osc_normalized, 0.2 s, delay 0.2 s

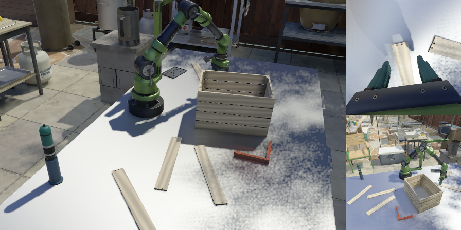R 268 364 49, 0 0 -100, -80 60 0, 64. Camera 542 -1176 745, -28 81 -51, 94 34 3

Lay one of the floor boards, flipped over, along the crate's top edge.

[0.007, 0.002, -0.079, 0.000, 0.000, 0.000, -0.19]
